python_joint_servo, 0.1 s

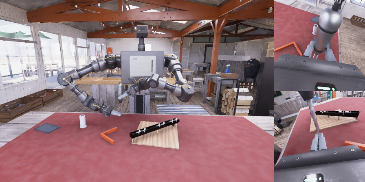R joints 40 70 -117 123 25 18 -149, 281 -200 79, 33 91 -23, 94 -34 0, 2. L joints 56 5 -77 123 -48 -32 -101, 286 -191 221, -8 -88 -48, -100 9 0, 35. Torso joints 741. Base. Camera 1359 -188 527, -96 11 -24, 11 99 0
right.servo_j([0.699, 1.219, -2.048, 2.141, 0.443, 0.311, -2.608])
right.gripper.move(0.002)
left.servo_j([0.975, 0.089, -1.342, 2.149, -0.829, -0.552, -1.764])
left.gripper.move(0.035)
torso.move(0.741)
base.move(0.000, 0.000, 0.000)

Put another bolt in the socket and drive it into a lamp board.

right.servo_j([0.705, 1.225, -2.045, 2.152, 0.436, 0.306, -2.606])
right.gripper.move(0.005)
left.servo_j([0.975, 0.090, -1.341, 2.151, -0.828, -0.552, -1.764])
left.gripper.move(0.000)
